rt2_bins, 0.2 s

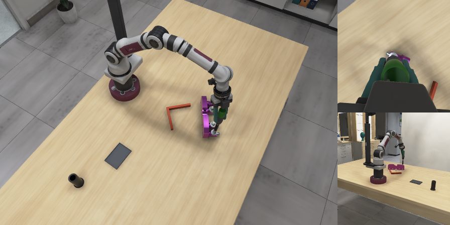R 555 -7 185, 20 -17 -96, -64 -77 0, 32. Camera 629 -577 1158, -25 43 -87, 86 51 0

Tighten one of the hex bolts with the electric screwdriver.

0 128 129 126 128 128 128 255
